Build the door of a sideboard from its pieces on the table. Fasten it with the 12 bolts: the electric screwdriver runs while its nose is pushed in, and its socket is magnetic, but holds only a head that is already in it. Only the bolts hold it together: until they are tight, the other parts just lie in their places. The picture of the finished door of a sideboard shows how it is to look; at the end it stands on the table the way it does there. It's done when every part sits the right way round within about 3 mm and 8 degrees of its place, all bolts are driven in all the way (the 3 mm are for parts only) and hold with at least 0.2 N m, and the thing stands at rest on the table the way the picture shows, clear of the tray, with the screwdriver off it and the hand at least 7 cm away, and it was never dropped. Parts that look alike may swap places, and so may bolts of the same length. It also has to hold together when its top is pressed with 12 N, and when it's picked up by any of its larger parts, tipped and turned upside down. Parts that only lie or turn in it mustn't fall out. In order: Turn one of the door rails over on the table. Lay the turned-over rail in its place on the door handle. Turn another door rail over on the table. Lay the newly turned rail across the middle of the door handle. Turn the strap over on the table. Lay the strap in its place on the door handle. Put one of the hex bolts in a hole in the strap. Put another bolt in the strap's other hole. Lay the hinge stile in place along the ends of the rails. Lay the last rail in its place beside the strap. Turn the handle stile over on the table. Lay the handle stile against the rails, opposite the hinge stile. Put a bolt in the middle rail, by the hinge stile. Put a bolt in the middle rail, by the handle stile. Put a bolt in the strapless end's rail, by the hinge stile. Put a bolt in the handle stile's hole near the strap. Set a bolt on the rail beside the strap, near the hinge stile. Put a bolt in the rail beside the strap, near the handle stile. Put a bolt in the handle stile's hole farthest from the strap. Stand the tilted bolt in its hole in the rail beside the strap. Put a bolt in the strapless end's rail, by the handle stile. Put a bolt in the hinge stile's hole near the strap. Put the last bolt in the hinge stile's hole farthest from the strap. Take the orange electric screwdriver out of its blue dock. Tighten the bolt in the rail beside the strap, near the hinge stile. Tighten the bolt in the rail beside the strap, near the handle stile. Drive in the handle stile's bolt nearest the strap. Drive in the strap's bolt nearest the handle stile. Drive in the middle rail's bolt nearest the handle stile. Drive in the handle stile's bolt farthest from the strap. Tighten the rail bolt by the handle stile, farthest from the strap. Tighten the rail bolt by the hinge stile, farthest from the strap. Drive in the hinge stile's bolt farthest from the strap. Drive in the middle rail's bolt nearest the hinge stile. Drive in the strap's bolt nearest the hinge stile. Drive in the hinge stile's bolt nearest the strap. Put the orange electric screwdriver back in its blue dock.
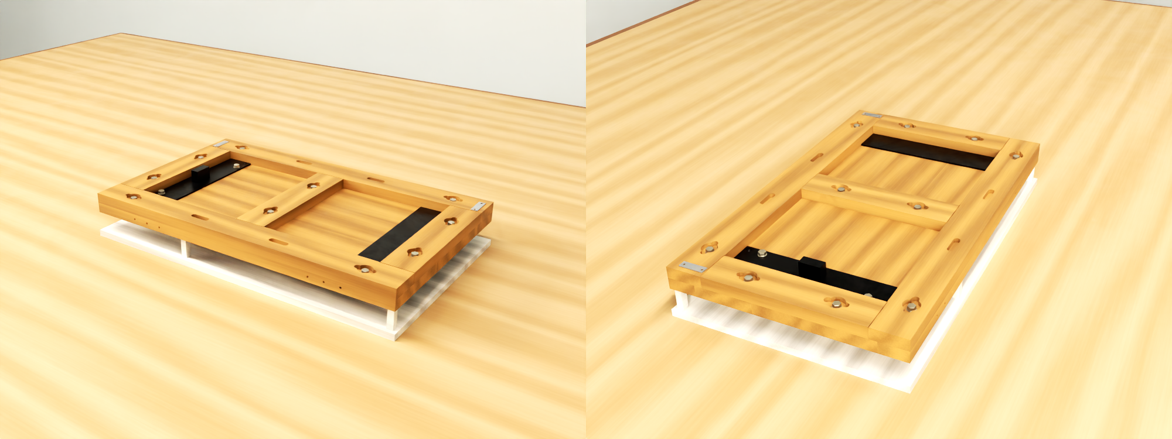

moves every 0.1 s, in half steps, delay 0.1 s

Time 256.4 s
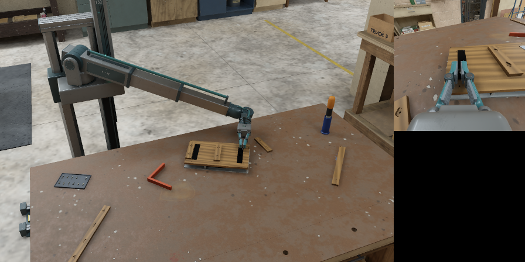C535 R549795640483516403402502517006e535779699

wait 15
R500502500
R500506500
R498508501
R498508501
R498506501
hold
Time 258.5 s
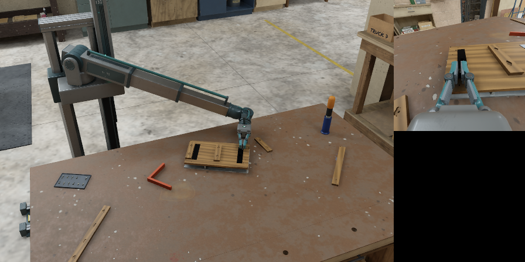C535 R549796640483516403402502517006e535780699

R500502500
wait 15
R501500502
hold
R503500503
R501500504
R500502503
hold
hold
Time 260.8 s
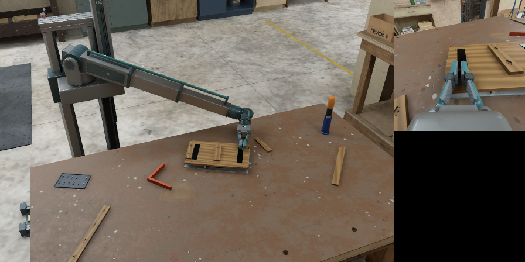C535 R549796640483515403402503517006e535781699

hold
hold
R501504502
hold
hold
hold
R500502503
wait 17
R500502503500500500514
R500502503500500500507
hold
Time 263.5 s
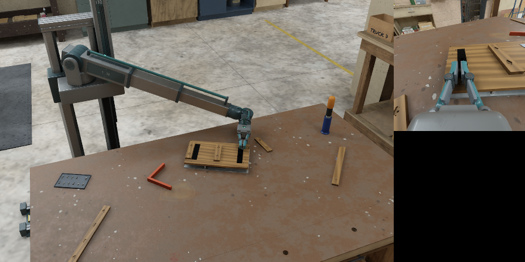C535 R549796640483515403402503517006e535781699

hold
hold
hold
R500498500
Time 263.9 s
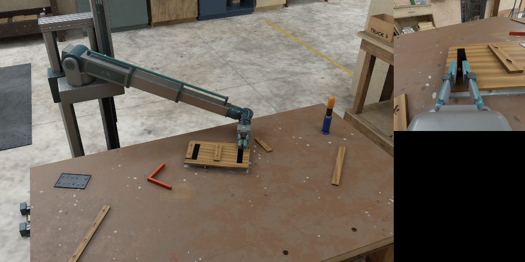C535 R549797640483515403402503517013e535781700

R499484498
R497470500
R497458500
R499458498
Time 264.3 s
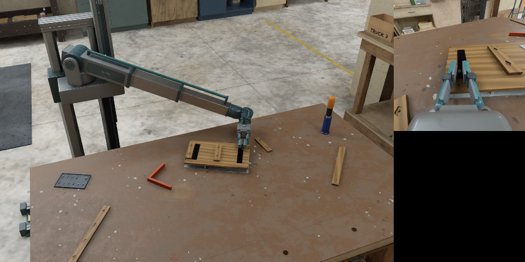C535 R549795640483515403402503517013e534779700

R499470498
hold
hold
hold
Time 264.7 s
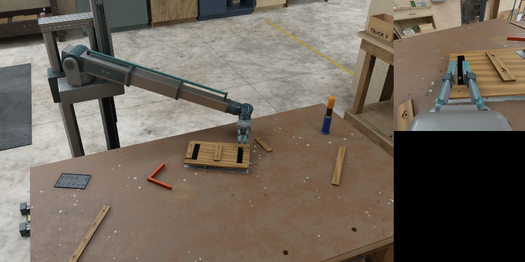C535 R548789640483515403402503517013e534774699

hold
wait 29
R490500498500504497503
R468498493501510492500
R439496486500518484500
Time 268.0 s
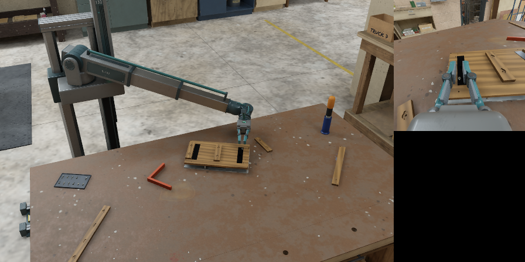C535 R547789640482515403402504519015e533774699

R409494480499526477495
R393494476498532473500
R383496473495536470500
R382496472495538470500
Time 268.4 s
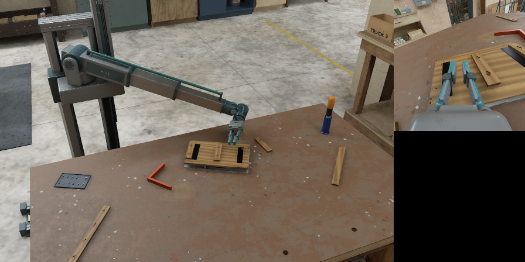C535 R531788636468518407408518535010e525772694

R383496473495538470500
R383498473498538470500
R382500472498536470500
R383502473498536470500
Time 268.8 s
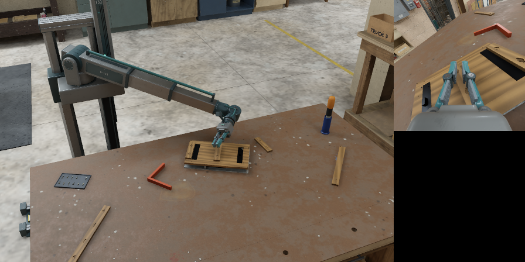C535 R513788631454523414420533551010e517769688

R383504476498536470500
R384502478497538469500
R384500475497538469500
R386496474497538469500
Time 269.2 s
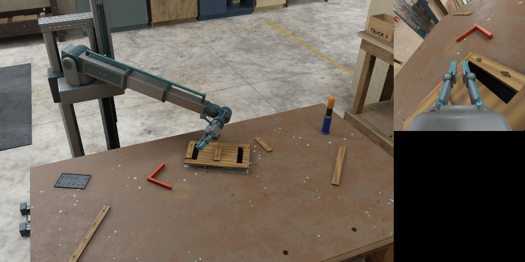C535 R493788627442531425440546565010e504765679

R386496477498536470500
R386496477498536470500
R384494478498536470500
R384494475498538470500
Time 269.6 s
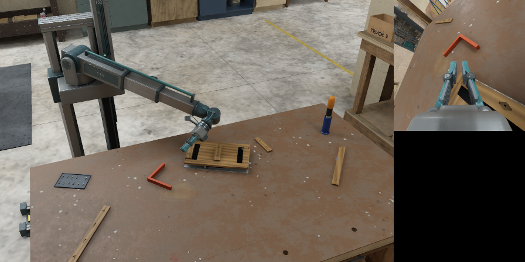C535 R474787622434542437464556575010e490759669

R384496475498536470500
R387500475498536470500
R387504472495536470500
R389504471495536470500
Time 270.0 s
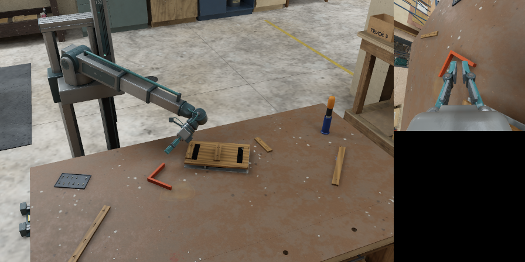C535 R452787617431555453495561579010e469751656

R389504474497538469500
R388502477498536470500
R388502477498536470500
R387506475498536470500
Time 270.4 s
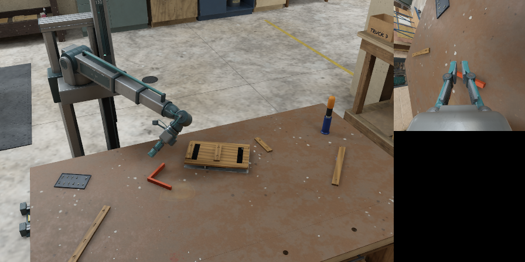C535 R433787613433566467523561576010e451746646

R384510472497536469500
R384512472497536469500
R383510473497536469500
R384508475497536471500
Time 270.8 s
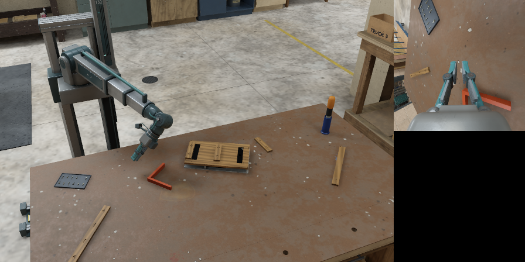C535 R413789608441578479549555567010e429742637

R384508475497536471500
R386510477497536471500
R387510475497536469500
R389510474497536469500
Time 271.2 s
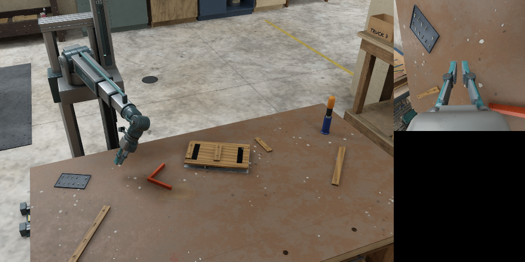C535 R396791604450586488568547556010e412739631

R393512470497536469500
R395512469498536470500
R392510471497536471500
R390508473497536471500
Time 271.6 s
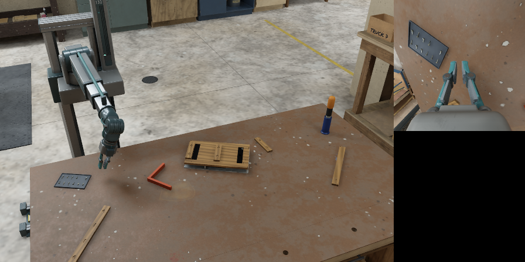C535 R375793599467594497588532536010e383736622

R390508473495536470500
R392510471497536469500
R390508473497536469500
R393510473497536471500
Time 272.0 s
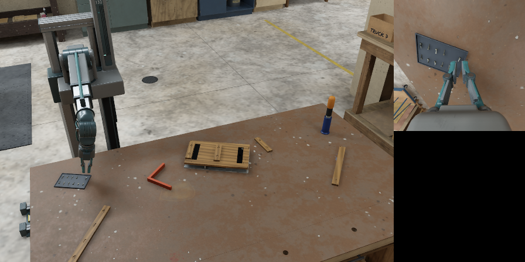C535 R358794594483598500597517518010e365736619

R397514475496532474500
R417524479497526479500
R446536486498516486500
R475536492499508493500
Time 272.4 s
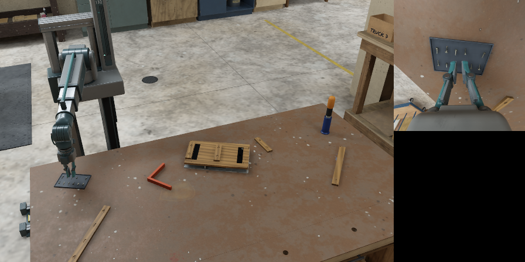C535 R342797590498600501600502500010e343737615

R492526496
hold
hold
hold
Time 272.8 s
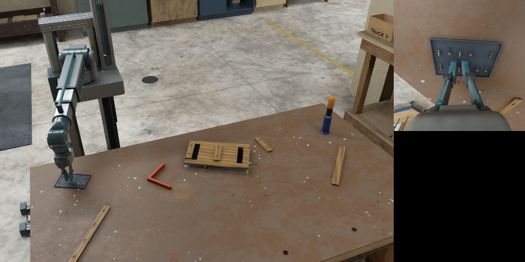C535 R340801590500600500600500498010e338741614

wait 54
R500502500
R500508497
R500514494497500500500
R499516496
R497514497
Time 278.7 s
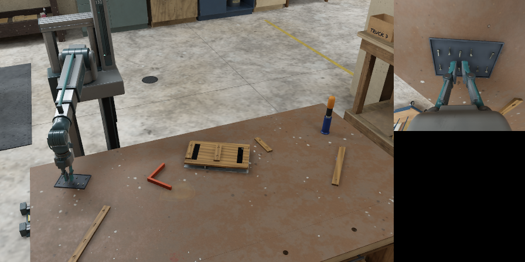C535 R340802589500600500600500498010e338742613

R497512500
R499510498
R500508500
hold
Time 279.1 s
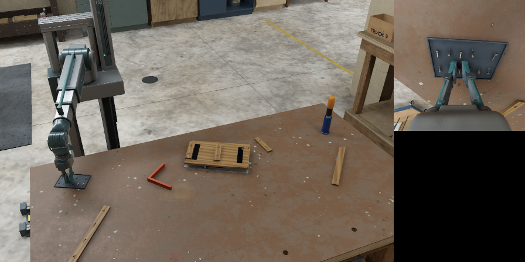C535 R340805589500600499600500498010e338744614

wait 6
R500502500500500500495
R500502500500500500495
R500502500500500500495
R500502500500500500493
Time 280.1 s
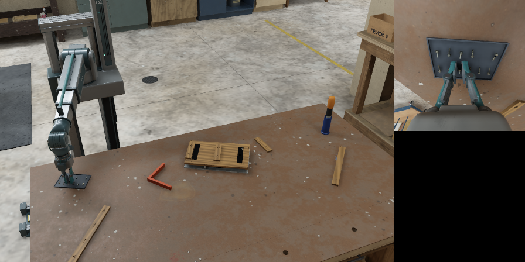C535 R340805589500600499600500498007e338744614

hold
hold
hold
hold
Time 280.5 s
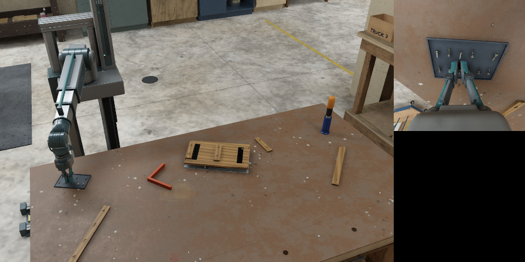C535 R340805589500600499600500498006e338744614

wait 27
R502492499
R503472500
R524458503503502497500
R560460512512506495500
R598474514519510492500
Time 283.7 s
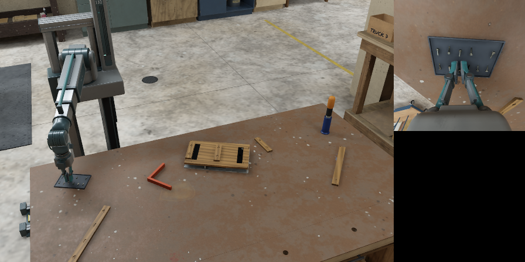C535 R341801589500600499600500498006e339741614

R623486511525514489500
R632488511527514488500
R635486514527514488500
R636486515525514486500
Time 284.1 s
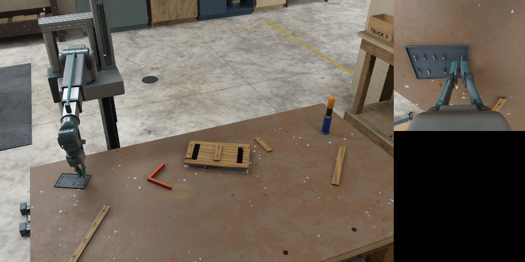C535 R359798591505599511599496491006e352738609

R633488518527516485500
R633492518527516485500
R633492518528514487500
R638492517527514488500
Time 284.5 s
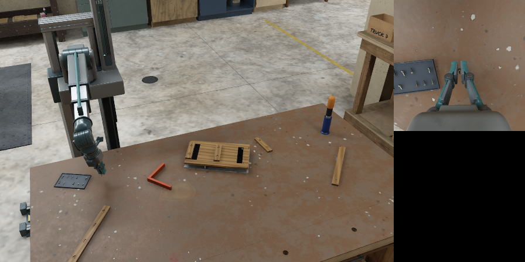C535 R381796594514596525598491481006e367738603

R638492514527514488500
R638492514527516485500
R636492515527516485500
R636490515527516485500
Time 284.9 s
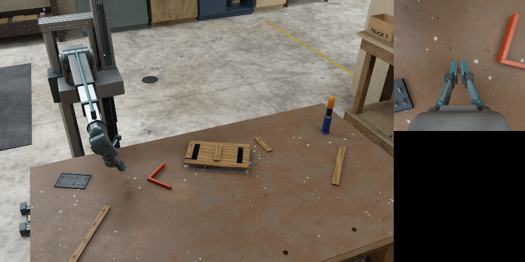C535 R407794597524589540595487470006e387741597

R639490516527514488500
R642492513527514488500
R641494511527514488500
R638496514527516485500
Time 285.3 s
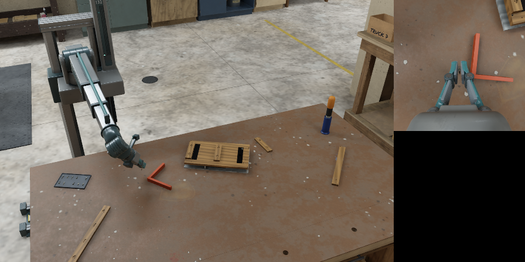C535 R431793600534580550591486461006e403744593

R635496517527516485500
R635492517527516485500
R636488515527516488500
R639484516527516488500
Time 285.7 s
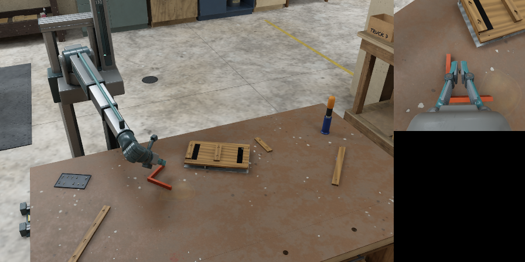C535 R451792602543570557587487452006e415748591

R639482518527514488500
R637484520525514486500
R633486521525516486500
R632490519525516486500
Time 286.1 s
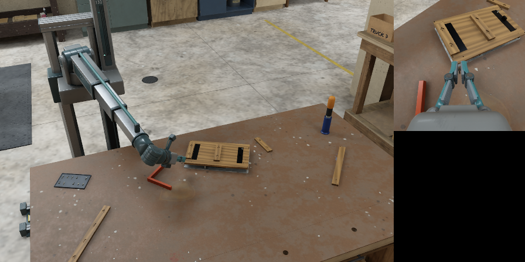C535 R475789606552557563581489443006e432752590

R633490518528516487500
R637490513528516487500
R641490511527516488500
R641488511525516486500
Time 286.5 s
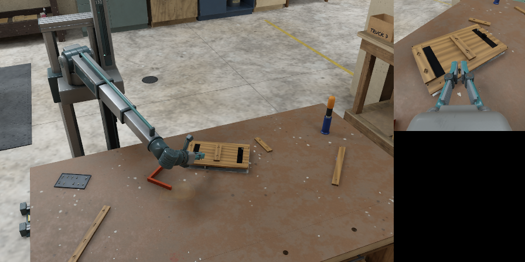C535 R497787609561543566575493435006e448758590

R638490514525516486500
R632492514525516486500
R628494515527514488500
R610502512522512489500
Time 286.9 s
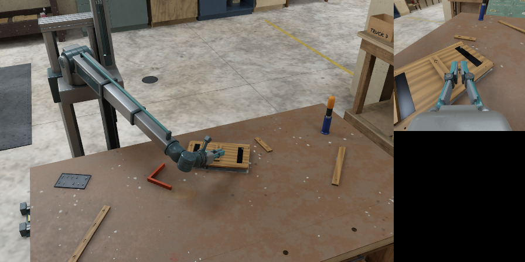C535 R521786611570528566569498428006e465764592

R582518507516510491500
R549534503
R524546498504504499500
R509540498
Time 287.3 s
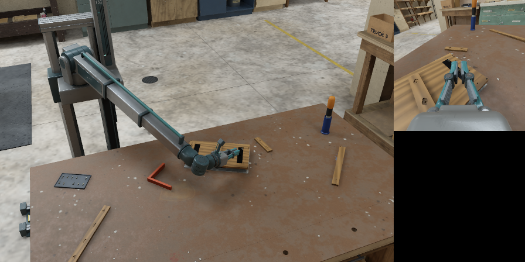C535 R537788613575517564565503424006e478772594

R503526497
hold
R500502500
hold
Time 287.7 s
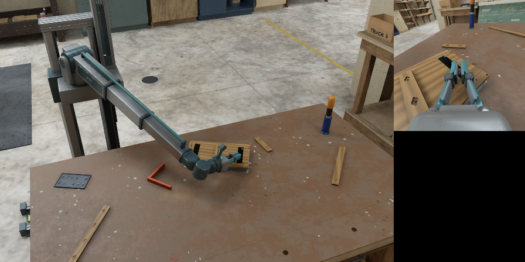C535 R538793613575517564564504423006e479777593

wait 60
R499504498
R499510496
R499514496502500499500
R499514496
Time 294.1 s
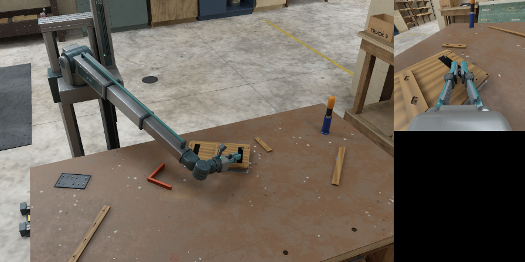C535 R538794612575517564564504423006e479778593

R499510498
hold
hold
R499506498498500501500
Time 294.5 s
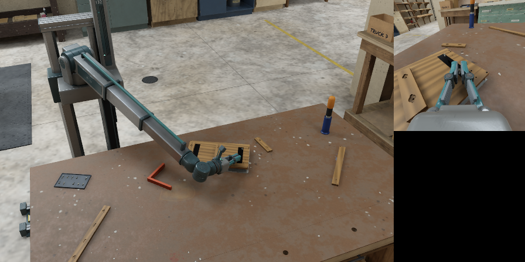C535 R538795612575516564564503423006e478779593

hold
hold
hold
hold
hold
hold
hold
hold
hold
hold
hold
hold
R502504499
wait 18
R503506500
hold
hold
hold
hold
hold
hold
hold
hold
hold
hold
hold
hold
hold
hold
hold
hold
R503506500
R504506502
hold
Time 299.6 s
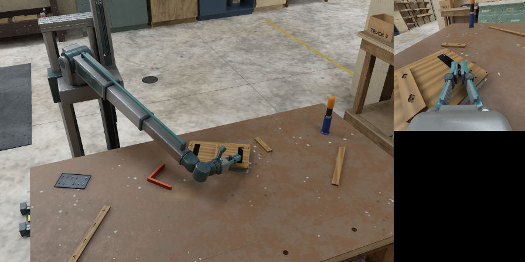C535 R538795612575516564564503423006e479779592

hold
hold
hold
R501500502
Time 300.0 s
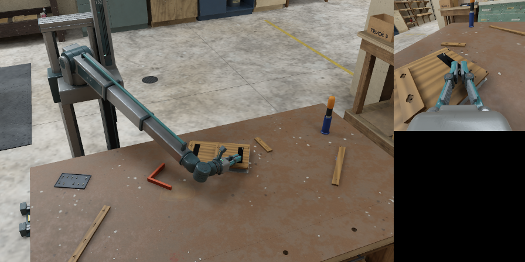C535 R538795612575517564564503423006e479779593

hold
hold
hold
hold
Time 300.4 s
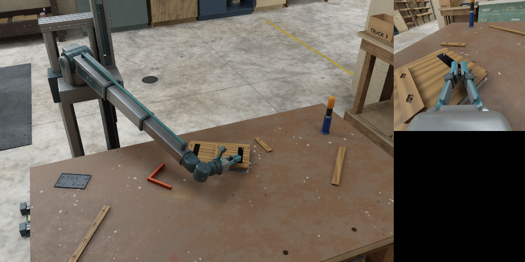C535 R538795612575517564564503423006e479779593

hold
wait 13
R500502503
R498504504
R498508504
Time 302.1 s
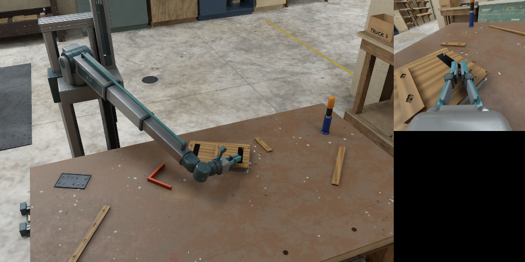C535 R538795612575517564564503423006e479779593

R497510503
hold
hold
hold
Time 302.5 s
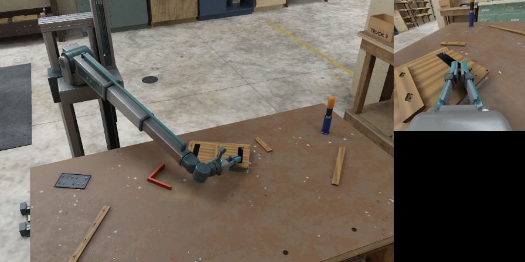C535 R538796612576516563564503423006e479780593

R500502503
hold
hold
hold
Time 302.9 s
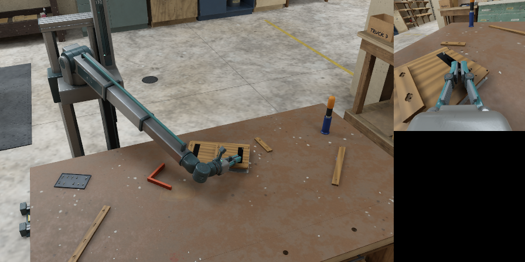C535 R538796612576516564564503423006e479780593

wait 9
R498502501
R500502500
hold
R501502502
hold
R500502503
R498502501
R496504501
hold
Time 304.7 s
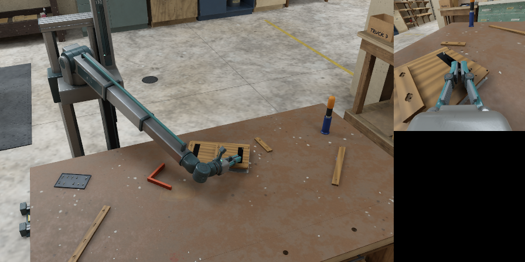C535 R538796612575516564564503423006e479780593

R496504498
R497504497
R499504498
hold
R502504499
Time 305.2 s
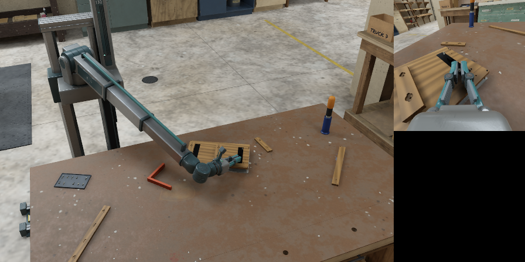C535 R538796612575516564564503423006e479781593

R500504500
hold
hold
hold
hold
R499502498
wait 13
R500502500500500500515
R500502500500500500507
hold
hold
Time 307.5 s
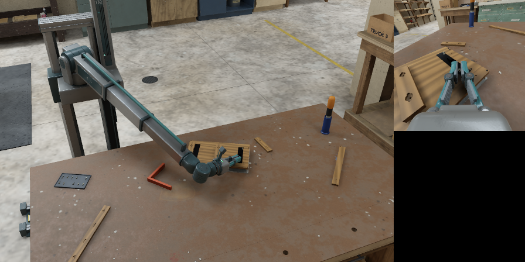C535 R538797612575516564564503423008e479781593

hold
R499488498
R499472498
R500460500
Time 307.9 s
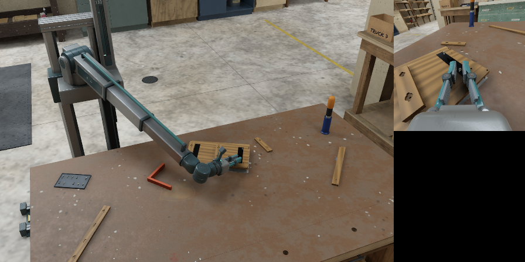C535 R538797612575516564564503423013e479781593

R501458502
R501468502
hold
hold
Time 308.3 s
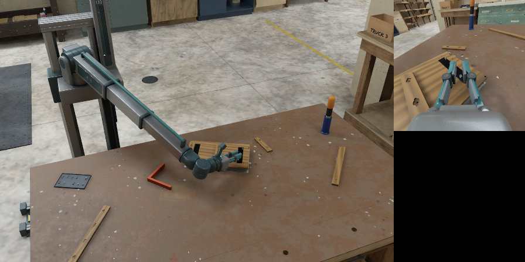C535 R538790612575516564564503423013e479775593

hold
hold
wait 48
R493500495498500501531
R474502482495498504500
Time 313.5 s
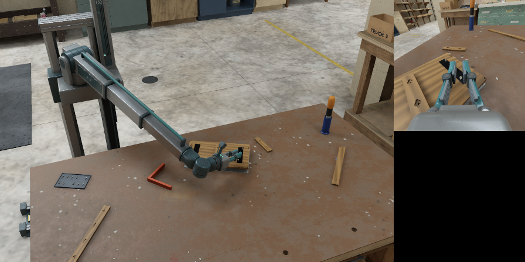C535 R538789612575516564564503423013e479774593

R452504465490496506500
R425506446483492511500
R407504434479490512500
R395500429476490515500
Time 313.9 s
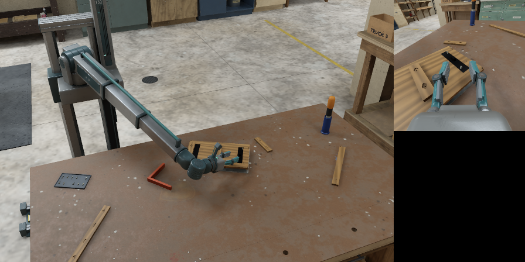C535 R530790606573523564566501425044e474772588

R388498427476490515500
R387498423475490516500
R386500421476488515500
R387504420475488516500
